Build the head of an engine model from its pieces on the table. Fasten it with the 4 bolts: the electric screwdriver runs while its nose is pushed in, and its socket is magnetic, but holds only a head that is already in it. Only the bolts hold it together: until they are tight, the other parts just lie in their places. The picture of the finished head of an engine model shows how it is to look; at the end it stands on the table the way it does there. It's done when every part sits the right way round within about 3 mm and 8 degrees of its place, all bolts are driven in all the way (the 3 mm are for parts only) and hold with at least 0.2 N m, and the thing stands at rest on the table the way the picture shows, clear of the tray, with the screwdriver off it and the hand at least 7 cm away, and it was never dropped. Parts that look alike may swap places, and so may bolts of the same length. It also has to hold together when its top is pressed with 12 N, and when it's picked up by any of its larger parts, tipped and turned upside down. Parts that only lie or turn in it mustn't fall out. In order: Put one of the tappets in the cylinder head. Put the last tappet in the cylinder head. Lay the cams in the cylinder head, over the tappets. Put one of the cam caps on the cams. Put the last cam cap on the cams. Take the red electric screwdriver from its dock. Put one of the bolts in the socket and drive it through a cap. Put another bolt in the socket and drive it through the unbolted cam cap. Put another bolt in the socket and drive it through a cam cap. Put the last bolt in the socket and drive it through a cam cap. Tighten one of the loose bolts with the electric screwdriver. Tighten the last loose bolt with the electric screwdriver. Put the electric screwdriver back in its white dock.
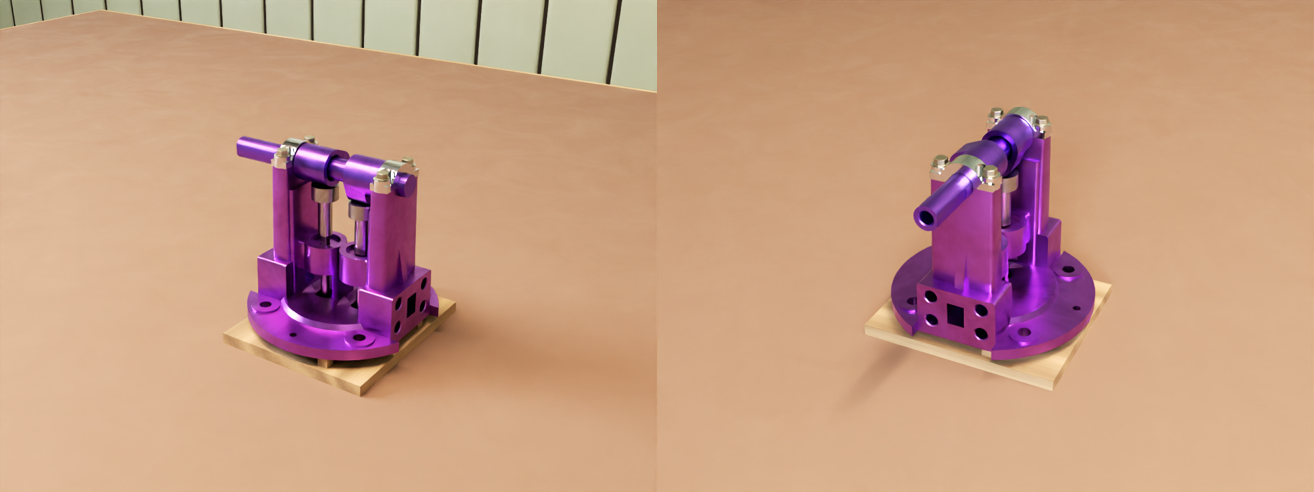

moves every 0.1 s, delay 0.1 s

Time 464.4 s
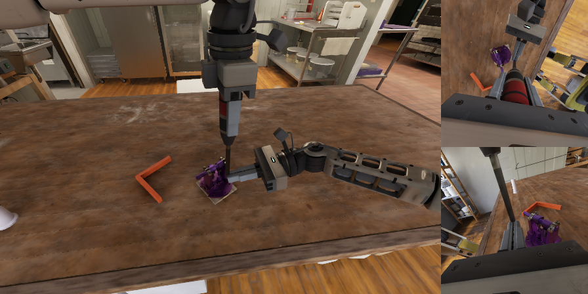C540 R505589322403521488488501599001e610562280 L505551322501600500521500402037e440499289

hold
hold
hold
hold
hold
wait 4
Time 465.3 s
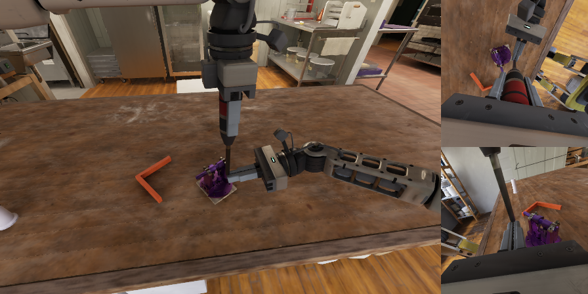C540 R505589322403521488488501599002e610562280 L505551322501600500521500402037e440499289

hold
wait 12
R500500499500500500514
R500500499500500500510
R501500500 L500499500
R506499501 L500498500
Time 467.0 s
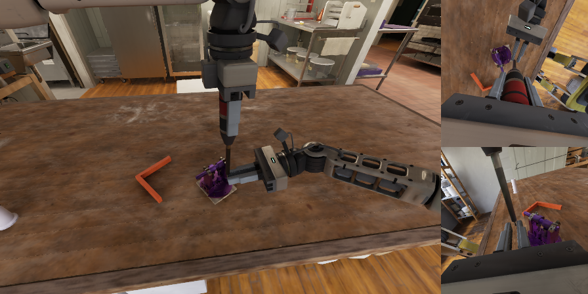C540 R505589322403521488488501599012e610562280 L505551323501600501521501402037e440499289

R511498501 L500497500
R512497501 L500496500
R510497501 L500497500500499500500
R507498501 L499497500500496500500
R505499500 L498498501500492500500
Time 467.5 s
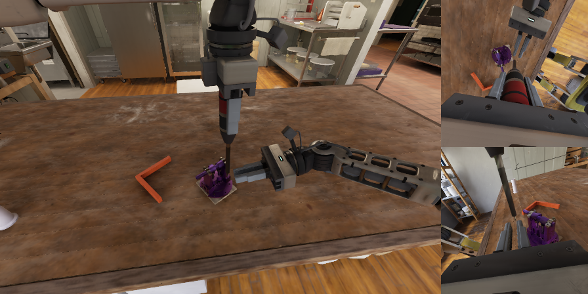C540 R510588323403521488488501599012e612560278 L505550323501600501522501403037e441499289

R503500500 L496499502500486500500e499494497
L494500504500480500500
R500500500 L494500505500477500500
L493500505500476500500
L493499504500476501500
